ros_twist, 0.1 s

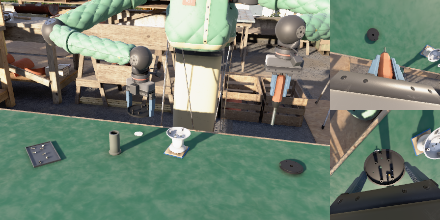R 645 -156 137, -1 -1 -100, 45 89 -2, 104. L 702 340 282, 0 0 -100, 1 -100 0, 29. Base. Camera 1753 144 668, -89 -16 -42, -19 98 3

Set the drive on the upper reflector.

right_twist: {linear: {x: -0.006, y: 0.136, z: 0.019}, angular: {x: 0.01, y: 0.06, z: 0.54}}
right_gripper: {position: 0.094}
left_twist: {linear: {x: 0.000, y: 0.000, z: 0.000}, angular: {x: 0.00, y: 0.00, z: 0.00}}
left_gripper: {position: 0.000}
cmd_vel: {linear: {x: 0.000, y: 0.000}, angular: {z: 0.00}}
